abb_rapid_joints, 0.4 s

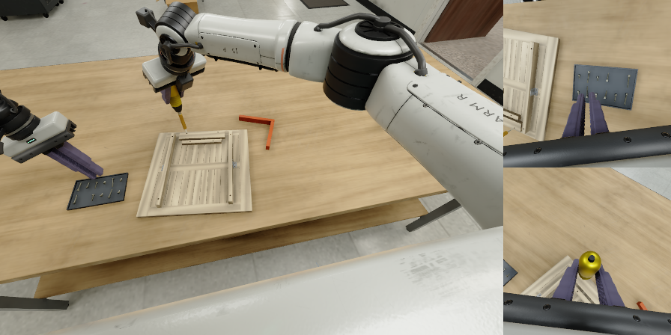R joints 89 -3 -93 50 -105 55 -151, 683 98 171, 50 29 -81, 50 -87 0, 33. L joints 68 48 -67 65 -91 89 -155, 539 338 66, -6 -26 -96, -21 95 -24, 9. Torso joints 339. Base. Head -12 55. Camera 141 -15 537, 56 -12 -82, -21 -98 0
T_ROB_R: MoveAbsJ [88.9,-2.9,-92.9,50.4,-105.2,55.1,-151.1], vmax, fine, tool0;
T_ROB_R: g_MoveTo 32.6;
T_ROB_L: MoveAbsJ [67.7,47.8,-66.9,64.7,-90.9,88.7,-154.5], vmax, fine, tool0;
T_ROB_L: g_MoveTo 9.3;
Set_torso [338.9];
Set_base [0.0,0.0,0.0];
Set_head [-12.0,54.9];

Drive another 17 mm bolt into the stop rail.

T_ROB_R: MoveAbsJ [89.0,-2.8,-92.9,50.6,-105.2,55.1,-151.0], vmax, fine, tool0;
T_ROB_R: g_MoveTo 0.0;
T_ROB_L: MoveAbsJ [69.0,48.7,-72.2,67.7,-102.9,85.5,-164.2], vmax, fine, tool0;
T_ROB_L: g_MoveTo 9.7;
